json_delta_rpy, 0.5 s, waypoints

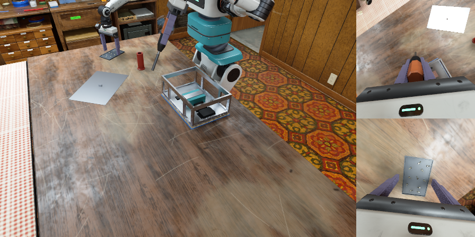R 577 -354 788, 0 0 -100, 50 -86 0, 114. L 500 369 1120, 41 0 -91, -31 -94 -14, 34. Base. Camera 881 1258 1522, -34 -68 -65, -89 45 0

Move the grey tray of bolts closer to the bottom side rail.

{"right": {"position": {"x": -0.1, "y": 0.0, "z": -15.0}, "rotation": {"roll": 0.0, "pitch": -0.2, "yaw": 0.1}}, "left": {"position": {"x": -0.5, "y": 0.0, "z": 1.4}, "rotation": {"roll": 0.0, "pitch": -0.1, "yaw": 0.0}, "grip": 0.19}, "base": {"forward": -0.1, "left": 0.0, "turn_left": 0.0}}
